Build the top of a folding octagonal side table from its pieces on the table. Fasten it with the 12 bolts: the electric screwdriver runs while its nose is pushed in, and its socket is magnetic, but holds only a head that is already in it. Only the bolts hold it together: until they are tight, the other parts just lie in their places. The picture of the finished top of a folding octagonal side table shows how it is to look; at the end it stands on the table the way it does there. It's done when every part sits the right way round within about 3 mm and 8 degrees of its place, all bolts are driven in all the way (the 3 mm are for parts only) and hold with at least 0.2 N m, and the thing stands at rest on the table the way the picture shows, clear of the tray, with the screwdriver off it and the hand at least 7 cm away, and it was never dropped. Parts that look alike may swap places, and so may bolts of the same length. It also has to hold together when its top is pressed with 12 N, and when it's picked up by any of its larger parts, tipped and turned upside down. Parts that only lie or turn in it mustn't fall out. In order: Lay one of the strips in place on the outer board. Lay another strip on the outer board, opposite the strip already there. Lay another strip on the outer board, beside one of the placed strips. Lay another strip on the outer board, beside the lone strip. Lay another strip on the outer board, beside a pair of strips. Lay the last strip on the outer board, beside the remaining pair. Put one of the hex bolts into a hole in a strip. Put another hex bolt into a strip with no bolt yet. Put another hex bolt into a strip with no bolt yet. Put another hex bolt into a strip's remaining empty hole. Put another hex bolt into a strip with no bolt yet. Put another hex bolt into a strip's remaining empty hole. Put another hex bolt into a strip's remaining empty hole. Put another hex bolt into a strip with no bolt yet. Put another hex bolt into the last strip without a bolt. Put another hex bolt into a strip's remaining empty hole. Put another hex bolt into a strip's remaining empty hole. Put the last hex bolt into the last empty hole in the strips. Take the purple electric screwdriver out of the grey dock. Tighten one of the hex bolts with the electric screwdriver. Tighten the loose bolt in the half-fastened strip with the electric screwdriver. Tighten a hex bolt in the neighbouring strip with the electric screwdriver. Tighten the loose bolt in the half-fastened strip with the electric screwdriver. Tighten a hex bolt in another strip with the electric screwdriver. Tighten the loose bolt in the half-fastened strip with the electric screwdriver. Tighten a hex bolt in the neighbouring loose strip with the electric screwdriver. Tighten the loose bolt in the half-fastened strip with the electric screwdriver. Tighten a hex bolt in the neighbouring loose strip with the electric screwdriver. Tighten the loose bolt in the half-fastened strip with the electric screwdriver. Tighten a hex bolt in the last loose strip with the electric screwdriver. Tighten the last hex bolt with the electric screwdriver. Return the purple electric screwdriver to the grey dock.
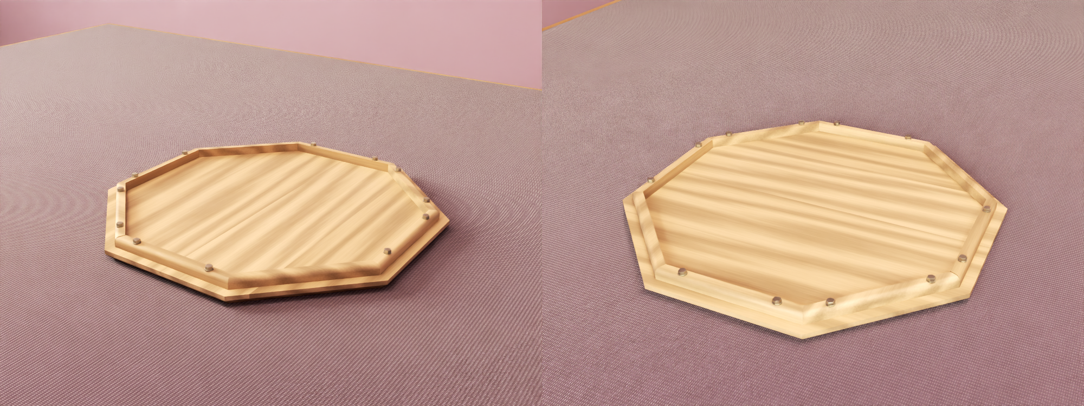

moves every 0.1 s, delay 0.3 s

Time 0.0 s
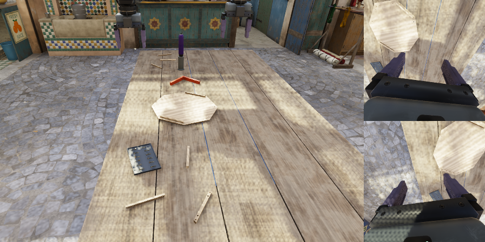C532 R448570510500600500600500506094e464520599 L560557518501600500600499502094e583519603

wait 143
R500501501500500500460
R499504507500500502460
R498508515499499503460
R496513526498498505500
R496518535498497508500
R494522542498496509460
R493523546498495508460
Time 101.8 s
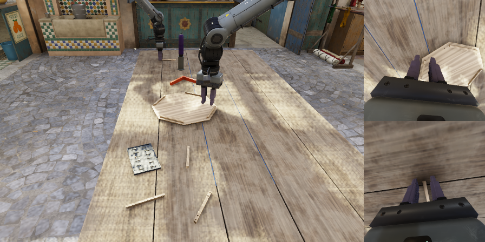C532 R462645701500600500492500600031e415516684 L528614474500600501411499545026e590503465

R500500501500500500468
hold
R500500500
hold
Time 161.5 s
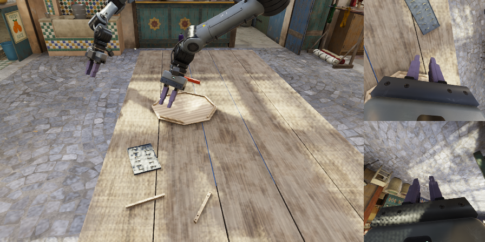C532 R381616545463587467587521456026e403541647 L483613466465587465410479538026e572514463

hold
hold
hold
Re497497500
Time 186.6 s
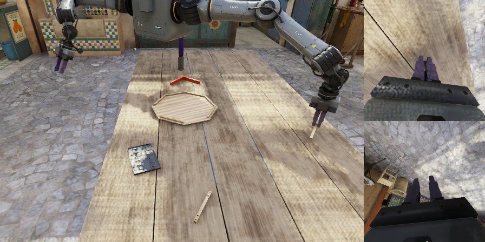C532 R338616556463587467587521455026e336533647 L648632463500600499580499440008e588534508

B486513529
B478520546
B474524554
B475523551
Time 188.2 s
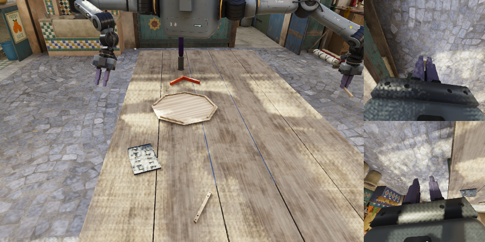C532 R407616513480587455598521495026e368533595 L728632557501600499598499479008e654534575

hold
hold
hold
hold
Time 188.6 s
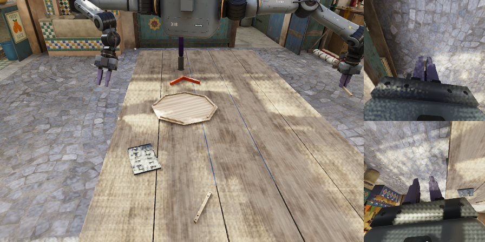C532 R408615512480587454598521496026e370533593 L728633559500600499598499480008e657534579

hold
hold
hold
hold
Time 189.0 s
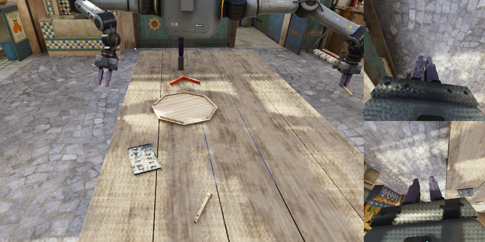C532 R408615512480587454598521496026e370533593 L728633560500600499598499480008e657534579

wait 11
R502500499500499500510 L497499499500500501500
R507499496501496500500 L489498498499499503500
R515497493502492499500 L478496497498499506500
R525496490503488498500 L465494496498499510500
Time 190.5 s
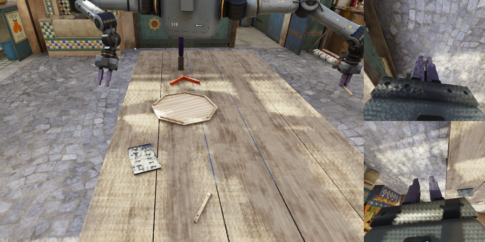C532 R408615512480587454598521497026e370533593 L728633560501600499598499480008e657534579

R531496488504485498500 L455493495498498513500
R536496487504483498500 L449492493498498515500
R537496488504482497500e509494478 L447492493499498516500
R536495489504482497500 L445493494500498516500
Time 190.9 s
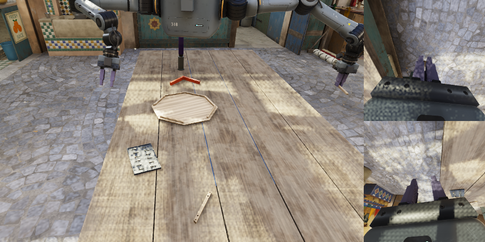C532 R415614509486588455598519508036e372533589 L719631559492600497598508481008e657530584

R536494490504482498500 L444493495500498516500
R538495492503482498500 L446492495501499516500
R538495493503482497500 L447491494503499515500
R537495495503482497500e512494480 L446490493504499515500
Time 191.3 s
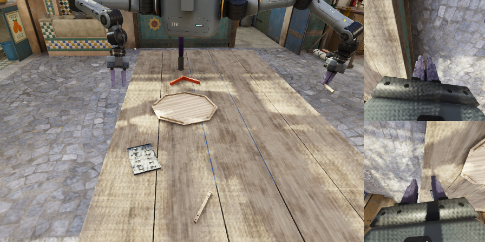C532 R431612504501591459592515536036e375530579 L696628556470595495594529484008e656525592

R537494497502482498500 L446489494504500515500
R537495500502481498500 L447490495505501515500
R536495502502481497500 L448490495506501515500e499499494
R536494501502482497500e514497483 L448489495507501514500
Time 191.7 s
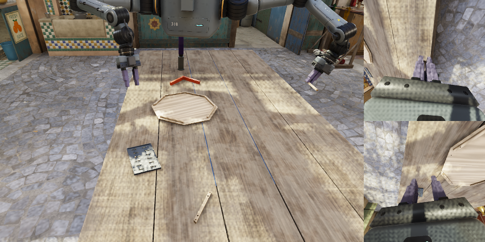C532 R449610501515593466579509560036e381529569 L672625553450586497586550487008e656523596

R535494502502482498500 L447489496508502514500
R535493504501482497500 L448490495508503513500e501501489
R534495506502482497500 L447491495508503513500e501501487
R533496507502482497500 L448490496509503512500
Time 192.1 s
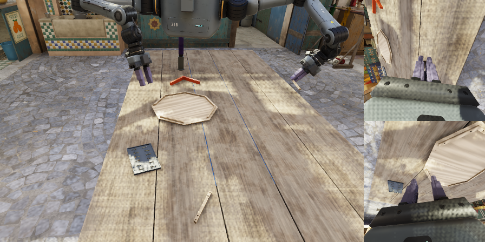C532 R465608501527593475559504581036e387528561 L648621551433574506573568491008e656522594

R534496508501482497500 L449490495510504511500
R534496510501482497500 L448490494510505510500
R533493510501482496500e517496487 L448489495510506510500
R530494512501482496500 L448489496511507509500
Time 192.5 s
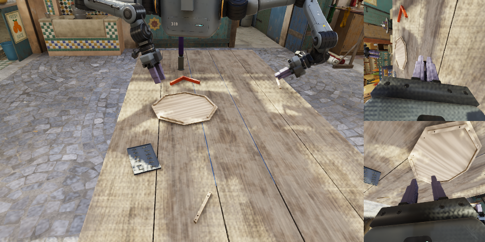C532 R481605504536592487534500594036e394526553 L625616549421558517559581498008e656523590

R528494514500482496500 L449489496512507508500
R529494514500482496500 L450490496511507507500
R528495515501482496500 L451491496511508507500
R528494516501482496500 L451491496511509506500
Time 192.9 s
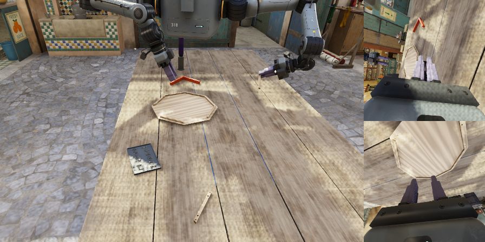C532 R496603509543590499506498600036e402526547 L601612547416542534547588507008e657530582

R526494517501482496500 L451491496512510505500
R525494518501483496500 L452491496512510504500
R524495519501483495500e519496491 L453491496511510503500
R523496520501482495500 L453490496511511502500
